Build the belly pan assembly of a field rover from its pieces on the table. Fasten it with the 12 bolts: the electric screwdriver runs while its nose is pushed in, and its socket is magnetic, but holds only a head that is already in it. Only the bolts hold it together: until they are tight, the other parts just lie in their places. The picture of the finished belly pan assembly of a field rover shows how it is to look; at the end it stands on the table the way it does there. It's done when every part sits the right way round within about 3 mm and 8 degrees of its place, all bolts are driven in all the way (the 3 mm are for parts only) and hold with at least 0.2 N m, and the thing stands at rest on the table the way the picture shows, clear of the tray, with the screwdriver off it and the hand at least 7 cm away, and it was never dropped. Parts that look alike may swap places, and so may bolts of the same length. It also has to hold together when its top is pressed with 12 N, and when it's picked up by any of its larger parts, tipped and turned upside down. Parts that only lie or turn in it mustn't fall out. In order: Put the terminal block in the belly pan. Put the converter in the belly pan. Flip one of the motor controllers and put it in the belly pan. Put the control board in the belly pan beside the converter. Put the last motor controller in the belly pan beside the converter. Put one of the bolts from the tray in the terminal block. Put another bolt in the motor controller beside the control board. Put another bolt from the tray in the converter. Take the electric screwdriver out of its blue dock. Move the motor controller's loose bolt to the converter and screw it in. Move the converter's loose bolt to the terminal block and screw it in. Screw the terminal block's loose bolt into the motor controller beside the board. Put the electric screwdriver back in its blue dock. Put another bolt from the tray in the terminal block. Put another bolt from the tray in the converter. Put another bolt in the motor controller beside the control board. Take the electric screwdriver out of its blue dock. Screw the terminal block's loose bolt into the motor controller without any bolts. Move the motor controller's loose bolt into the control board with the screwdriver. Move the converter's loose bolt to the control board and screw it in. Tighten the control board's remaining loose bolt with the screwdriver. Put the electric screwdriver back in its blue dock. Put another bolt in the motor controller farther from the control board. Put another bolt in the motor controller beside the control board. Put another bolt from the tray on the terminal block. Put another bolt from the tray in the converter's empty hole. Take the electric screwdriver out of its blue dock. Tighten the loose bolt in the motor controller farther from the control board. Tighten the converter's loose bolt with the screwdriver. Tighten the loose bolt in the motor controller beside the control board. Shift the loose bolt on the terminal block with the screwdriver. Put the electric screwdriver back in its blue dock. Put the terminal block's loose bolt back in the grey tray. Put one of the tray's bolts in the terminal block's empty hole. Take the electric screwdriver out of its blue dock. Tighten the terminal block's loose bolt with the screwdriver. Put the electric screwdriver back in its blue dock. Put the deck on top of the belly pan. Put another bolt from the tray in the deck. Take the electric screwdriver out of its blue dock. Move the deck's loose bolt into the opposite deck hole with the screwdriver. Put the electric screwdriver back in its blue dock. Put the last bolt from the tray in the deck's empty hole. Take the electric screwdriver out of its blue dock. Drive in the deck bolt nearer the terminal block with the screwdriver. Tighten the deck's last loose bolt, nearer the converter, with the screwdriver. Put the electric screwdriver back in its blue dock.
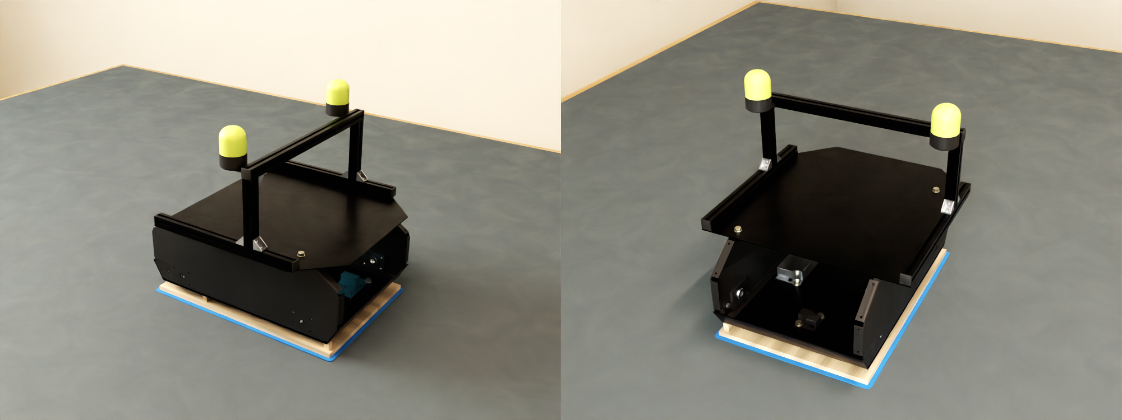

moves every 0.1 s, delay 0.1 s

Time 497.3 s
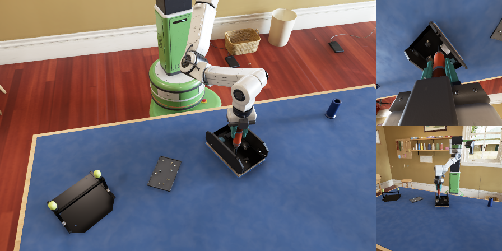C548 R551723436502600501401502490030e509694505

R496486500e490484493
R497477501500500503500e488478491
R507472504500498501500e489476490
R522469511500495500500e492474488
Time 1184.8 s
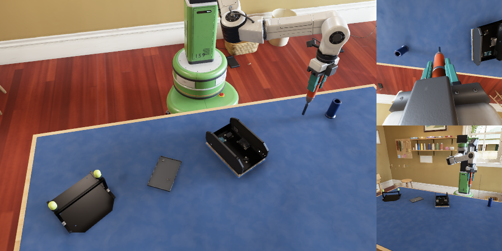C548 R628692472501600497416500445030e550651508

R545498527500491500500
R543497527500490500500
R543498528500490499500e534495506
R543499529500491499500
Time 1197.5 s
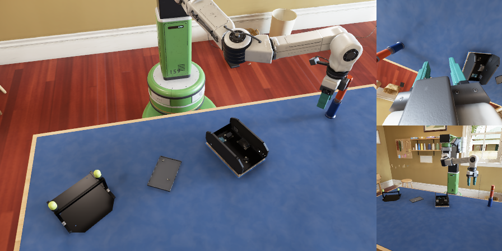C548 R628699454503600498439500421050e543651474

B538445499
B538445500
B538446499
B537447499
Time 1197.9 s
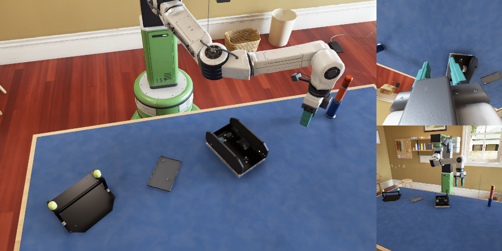C548 R607699432503600498439500421050e522651452

B536448500
B534451500
B533453499
B531456499
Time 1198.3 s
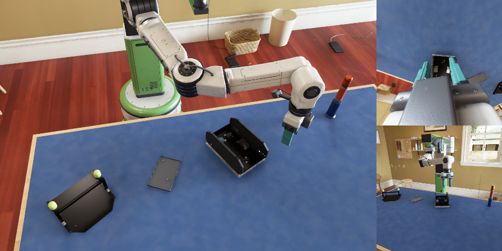C548 R585699409503600498439500421050e498651427

B528459500
B526462500
B523466499
B520471499
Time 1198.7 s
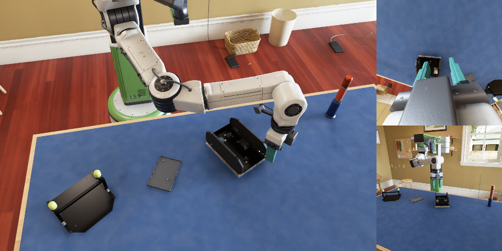C548 R571699395503600498439500421050e487651415

B518476500
B514480500
B510484500
B507490500
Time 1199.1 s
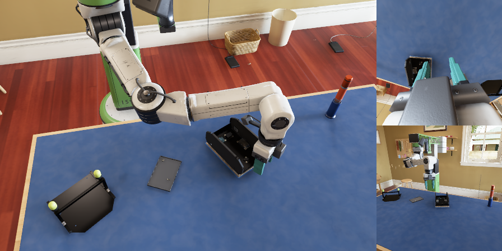C548 R561699384503600498438500421050e475651404

B504495500
hold
hold
hold
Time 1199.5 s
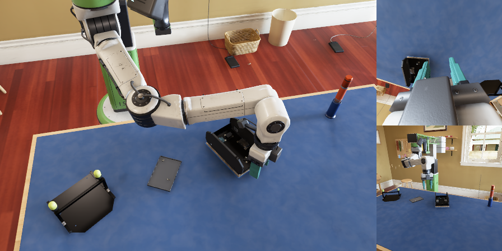C548 R559699382503600498438500421050e474651403

hold
hold
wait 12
R500501502500498500460
R501504508501490500500
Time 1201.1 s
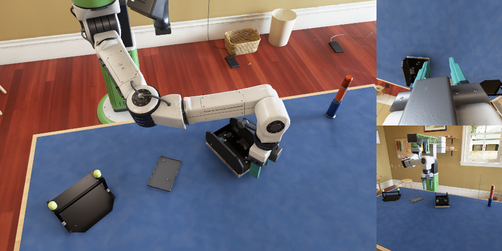C548 R559699383503600498439500421050e474651403

R503508515502482501500
R504512521502475501500
R504515524502471501500
R503515525503469500500e502506502
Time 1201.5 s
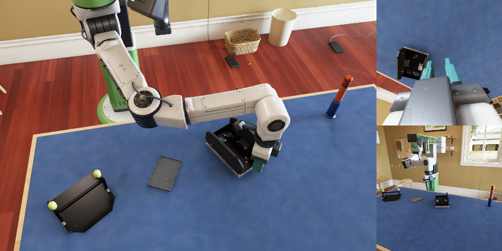C548 R560704390501600502469502405022e475654404

R503514526503469500500
R503514526503469500500
R503515526504469499500
R503514525504470499500
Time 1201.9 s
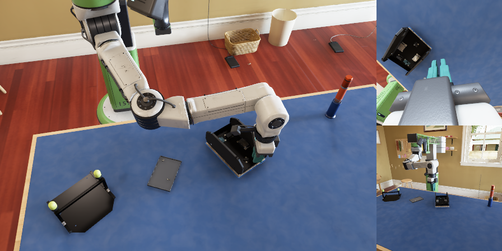C548 R562710400500600506510506401010e476656405

R502514525503470498500e503505503
R502514526503469498500
R501514524504469498500
R502515525504469497500
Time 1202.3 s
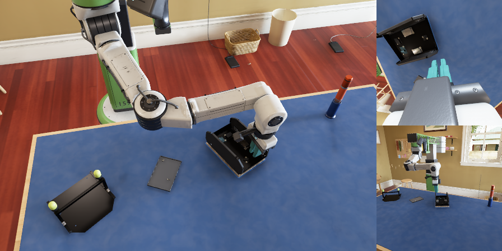C548 R563716411498599511553511416010e477659406

R502514525504470497500
R501514525504470497500e504506504
R501514524505470496500
R501514524505470495500
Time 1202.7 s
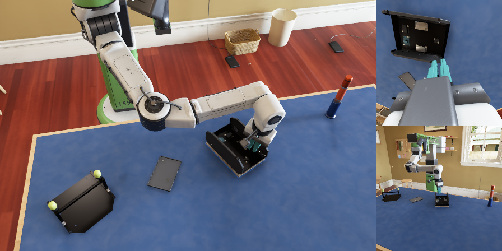C548 R563723423496598517588511453010e479663409

R500514524505470495500
R499514523504470495500
R499516522504470495500e504507505
R500524522505471494500
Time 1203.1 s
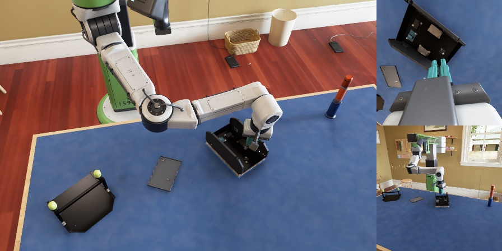C548 R563729431495598521599507491010e480667411

R499532520505474495500
R499540512503483497500
R500541504501493498500
R500535500e502513509
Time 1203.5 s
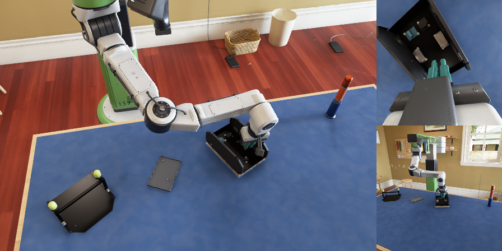C548 R563746438493597525597501523010e482675416

R500525500
R500513500
hold
hold
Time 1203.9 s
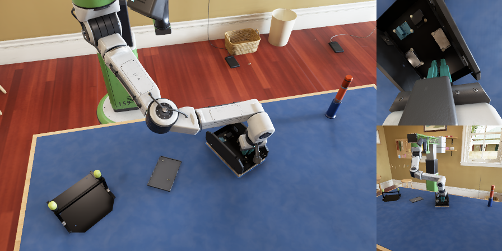C548 R563753438494597525597500523010e483678418

hold
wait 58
R500502499
R500505499
R500506500
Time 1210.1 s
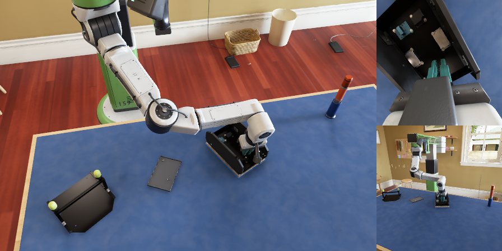C548 R563753438494597525597500523010e483678418

R500506500
R500506500
R500506500
R500505501
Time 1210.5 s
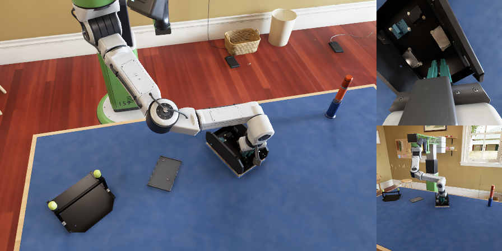C548 R563756438494597525597500523010e483679420

R500504501
R500503500
R500502500
hold
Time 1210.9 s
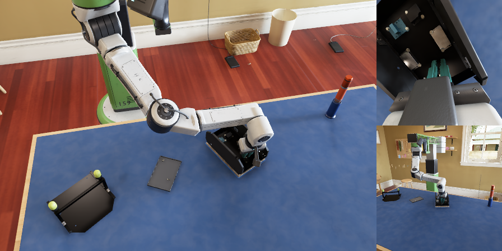C548 R563758438494597525597500523010e483680420

R500500500
hold
hold
hold
R500500500500500500490
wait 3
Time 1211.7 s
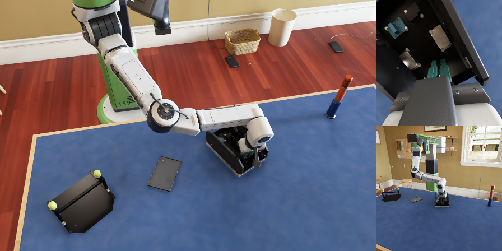C548 R563758438494597525597500523010e483680420

hold
hold
hold
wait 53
R499493500
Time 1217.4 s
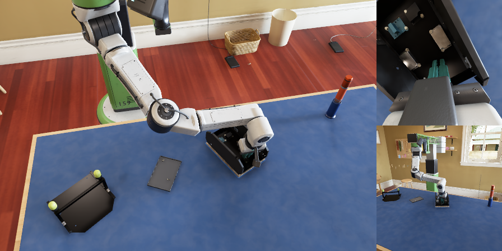C548 R563758438494597525597500523006e483680420

R499479500
R500465499e496484487
R499455499
R495453498499506502500
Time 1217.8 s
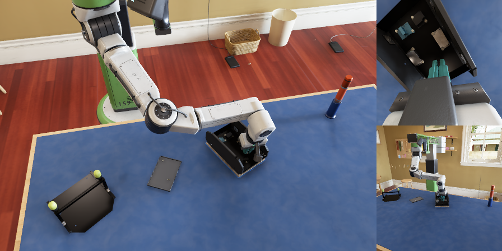C548 R563745438494597525597500523006e482674415

R487461497495517505500
R481475496492525507500e487489486
R479489496491528508500
R479497496490529507500
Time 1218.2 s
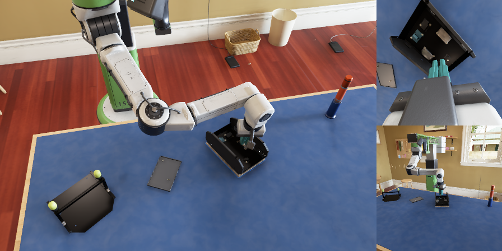C548 R557733436493598518600507496006e477670411

R478501495490530506500
R477501494490530505500
R478502494490530504500e485504494
R478501494489530503500
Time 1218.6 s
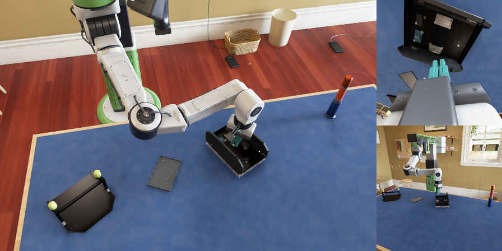C548 R548733434491599507587511452006e471672408

R478500494489530502500
R477500493489530501500
R477501493489530500500e486500494
R478501493488530499500e489490491
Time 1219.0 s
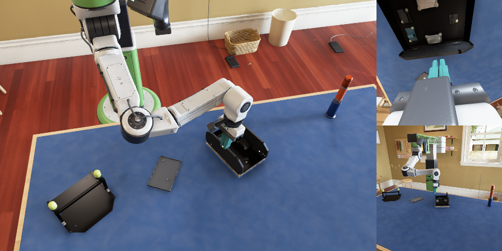C548 R538734431489599495557502418006e464675406

R477500492488530499500e490482488
R476499492489530498500e488486490
R476499492489530497500e488486490
R476499492488530496500e490483490
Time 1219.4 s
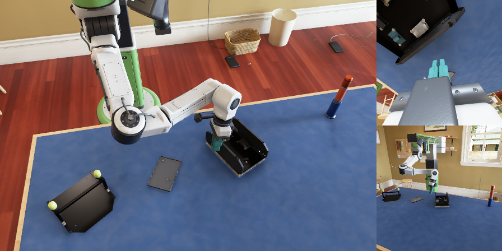C548 R528734428487598483516485403006e459670401

R475499492488529495500e489483491
R474499492488529494500e488486492
R474501492488529493500e488489493
R474502492488529492500e489490494
